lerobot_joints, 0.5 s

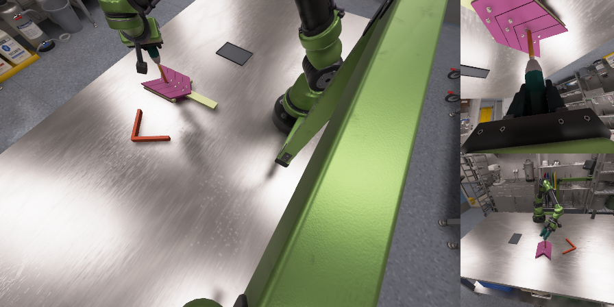R joints -35 30 -7 91 -66 66 85, 505 127 939, 50 -49 -72, 71 70 2, 34. Camera 11 450 1282, 21 -34 -92, -85 -52 0
{"j1.pos": -35.4, "j2.pos": 30.2, "j3.pos": -6.8, "j4.pos": 90.8, "j5.pos": -66.4, "j6.pos": 66.1, "j7.pos": 84.5, "grip.pos": 37}

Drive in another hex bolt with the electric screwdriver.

{"j1.pos": -35.1, "j2.pos": 30.7, "j3.pos": -6.5, "j4.pos": 91.1, "j5.pos": -65.7, "j6.pos": 66.2, "j7.pos": 83.8, "grip.pos": 2}
